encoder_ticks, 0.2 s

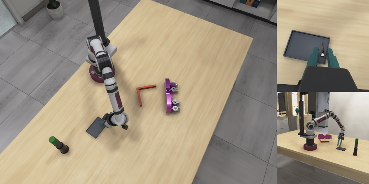R joints 39 57 85 -48 82 130, 220 -300 34, -59 -3 -81, -5 100 0, 20. Camera 629 -577 1158, -25 43 -87, 86 51 0
2490,2692,3012,1498,2980,3528,20

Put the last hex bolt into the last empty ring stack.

2489,2703,3012,1498,2964,3536,20
